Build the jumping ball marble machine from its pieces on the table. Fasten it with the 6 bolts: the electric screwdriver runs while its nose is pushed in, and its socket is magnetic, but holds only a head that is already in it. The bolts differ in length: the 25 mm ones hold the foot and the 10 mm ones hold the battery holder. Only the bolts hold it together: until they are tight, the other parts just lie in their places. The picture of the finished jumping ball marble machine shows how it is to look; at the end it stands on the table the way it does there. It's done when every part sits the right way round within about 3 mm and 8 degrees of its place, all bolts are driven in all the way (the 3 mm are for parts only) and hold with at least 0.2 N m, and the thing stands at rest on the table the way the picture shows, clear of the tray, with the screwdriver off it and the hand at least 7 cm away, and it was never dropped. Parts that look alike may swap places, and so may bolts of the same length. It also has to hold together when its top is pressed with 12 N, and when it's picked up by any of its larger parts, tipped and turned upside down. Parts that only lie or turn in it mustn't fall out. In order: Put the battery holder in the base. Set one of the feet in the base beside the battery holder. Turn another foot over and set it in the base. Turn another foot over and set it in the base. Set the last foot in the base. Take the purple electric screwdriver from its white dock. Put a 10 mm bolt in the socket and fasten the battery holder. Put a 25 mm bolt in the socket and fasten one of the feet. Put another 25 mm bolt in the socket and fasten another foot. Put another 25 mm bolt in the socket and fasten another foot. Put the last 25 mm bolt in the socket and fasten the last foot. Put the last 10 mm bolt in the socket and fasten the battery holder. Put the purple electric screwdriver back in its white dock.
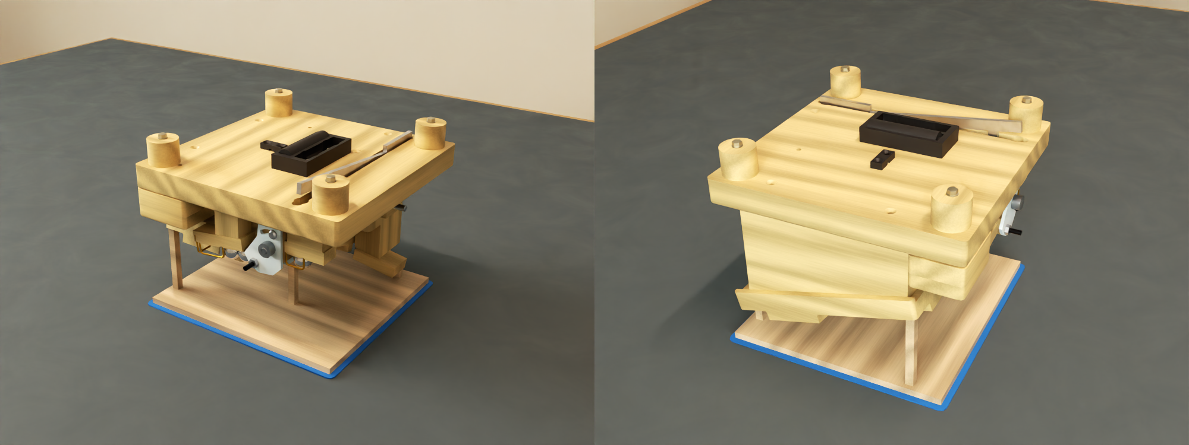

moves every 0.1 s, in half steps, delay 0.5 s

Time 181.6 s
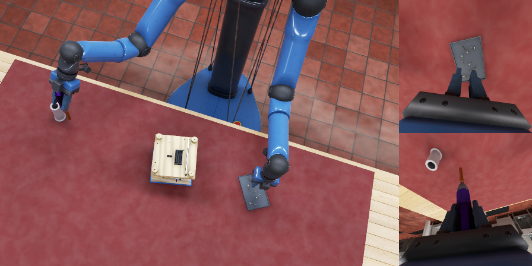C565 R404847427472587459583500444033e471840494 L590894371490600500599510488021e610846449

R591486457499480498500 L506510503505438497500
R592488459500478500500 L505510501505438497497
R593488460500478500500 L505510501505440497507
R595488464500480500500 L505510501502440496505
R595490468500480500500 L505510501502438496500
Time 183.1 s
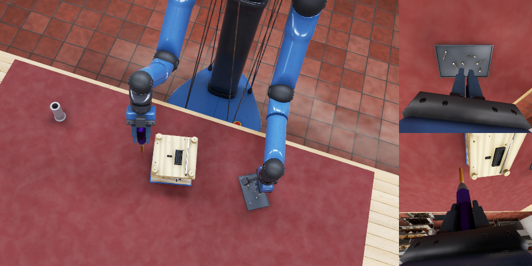C565 R480839392501587450600500502033e498841477 L594904372500600502490498599010e609846449

R600504493500480500500 L501510502500484500500
R600506493500480500500 L501510502500492500500
R597510492499480498500 L501508502
R588516493499480498500 L501506502
R573518495500484500500 L499506503
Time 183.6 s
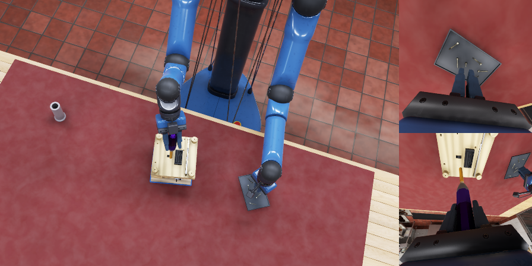C565 R508839387511587452597500523033e508841474 L594907372503600503440500580010e608845449

R556518493500490500500
R538516494 L500500500
R523512496500498500500
R511506498
R504500500
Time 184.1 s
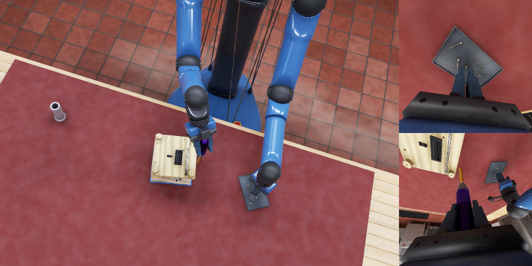C565 R535842384521587455591500541033e519840474 L595910372503600503434500575010e608845448

hold
hold
hold
hold
hold
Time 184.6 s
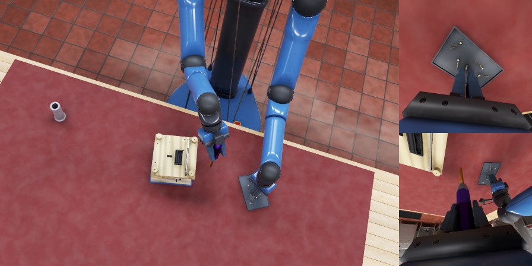C565 R545846382523587456589500546033e523840474 L594910372503600503434500575010e608845448

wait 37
L501504502
L501510502500502500500
L501510502
L498508501
L498508501
L500506500
L500504500
L501504502
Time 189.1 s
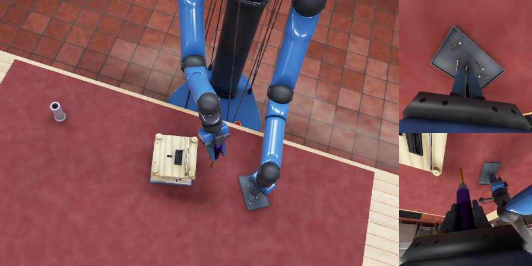C565 R545846382523587456589500546033e523840474 L595912372503600503435500576010e608845448

L501506502
L501506502
L500498500
hold
L500500500
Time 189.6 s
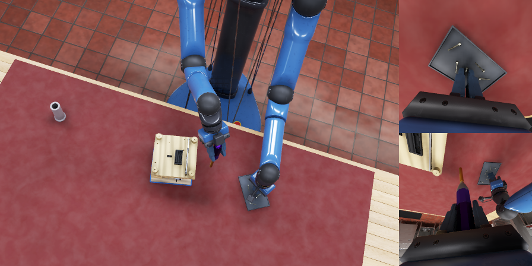C565 R545846382523587456589500546033e523840474 L594914372503600503435500576010e608845448

hold
hold
hold
hold
L498498501500500500490
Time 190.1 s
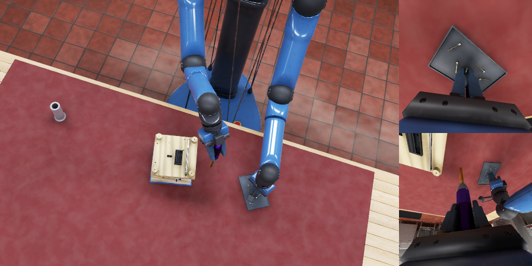C565 R545847382523587456589500546033e523840474 L594914372503600503435500576010e608845448

hold
L501500502500502500500
L501500502
hold
hold
hold
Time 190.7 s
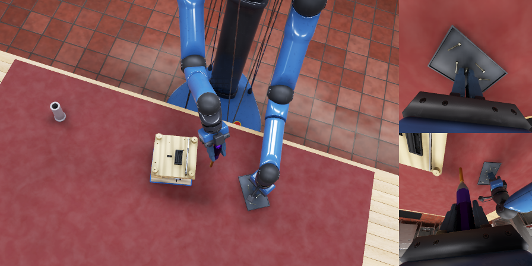C565 R545846382523587456589500546033e523840474 L594914372503600503435500576010e608845448

hold
hold
hold
hold
hold
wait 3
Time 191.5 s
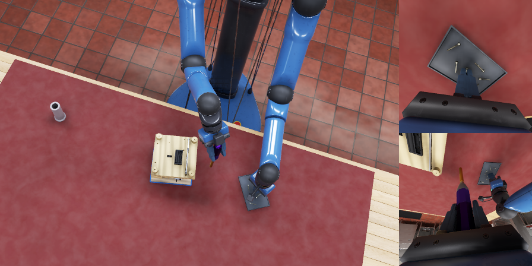C565 R545846382523587456589500546033e523840474 L594914372503600503436500577002e608845448

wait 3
L500498500
L501494502
L499486503
L496480505
L490474506498500504500
L483472510493502511500
L475472512485504522500
L469474514476506535500
L463476512470506545500
L460478514467508551500
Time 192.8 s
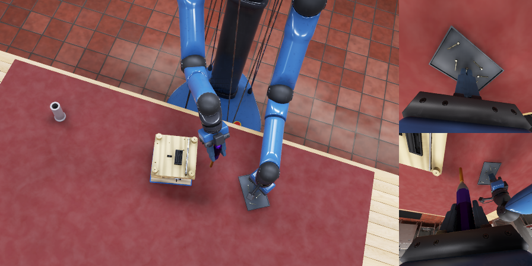C565 R545846382523587456589500546033e523840474 L594911373503600503436500576002e608846449

R503494501 L460476514465510555500
R508490498 L457474513463510556500
R520488495 L457474513464508553500
R534484492 L457474513464508553500
R548484486 L459472512465508555500
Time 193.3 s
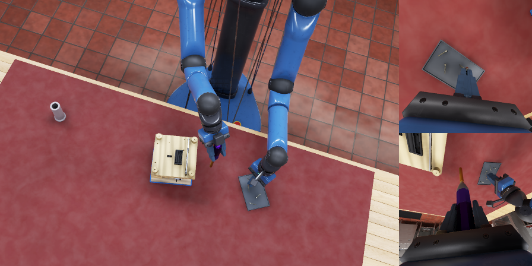C565 R545846382523587456589500546033e523840474 L585904376473595483440497580002e612854462

R559490482 L461472513466508552500
R556500481 L464474509470506545500
R546508487 L468478505480504533500
R533510493 L472484500486502520500
R518508494 L476490498493502508500
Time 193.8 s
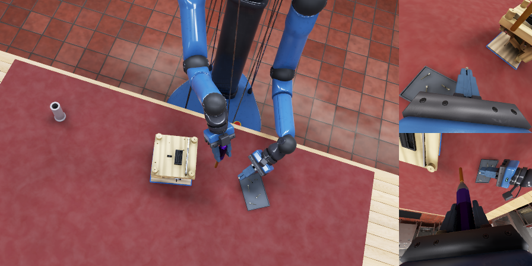C565 R551844381523587456589500546033e525838472 L573897380429559461450497586002e617860481

R508504498 L480494498
L489496497
R499498503 L495498499
R499498503
hold
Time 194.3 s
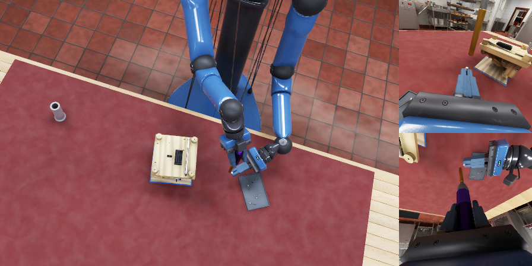C565 R563846377522587456589500546033e532835469 L564891381414525455454500589002e618860486

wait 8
L500498500
hold
hold
hold
hold
hold
hold
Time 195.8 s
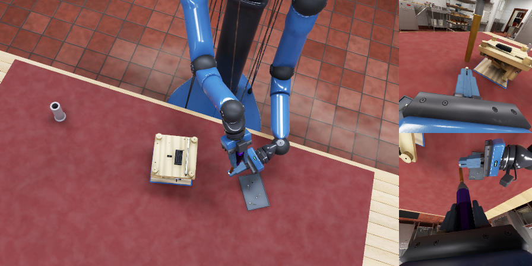C565 R564846376523587456589500546033e532835469 L561890380414525456454500589002e617860484

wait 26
R499500503
R499504503
R498508504
R498512504
R498512504
R499508503
R499504503
hold
hold
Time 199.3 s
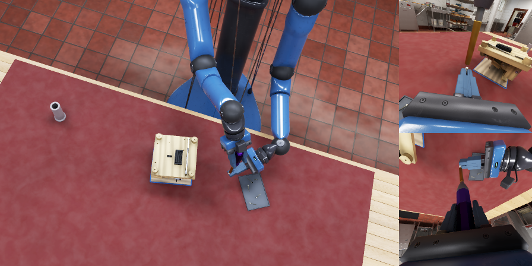C565 R564848377523587456589500546033e532835470 L561890380414525456454500589002e617860484

hold
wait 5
R500498500
hold
R501498502
R501500502
